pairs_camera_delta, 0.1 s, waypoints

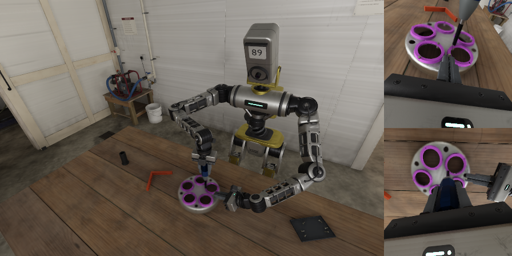R 64 211 934, 6 84 54, 94 13 -31, 33. L 125 332 949, -73 6 68, 58 -47 67, 2. Base. Camera 854, -7 -84 -54

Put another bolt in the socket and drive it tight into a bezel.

R: position x=+0 y=+2 z=+2 rotation rx=-0.1 ry=-0.2 rz=-0.4 grip=-10 | L: position x=-1 y=+12 z=+8 rotation rx=-0.2 ry=+0.1 rz=-0.1 grip=-1 | base forward=+0 left=+0 turn_left=+0.0
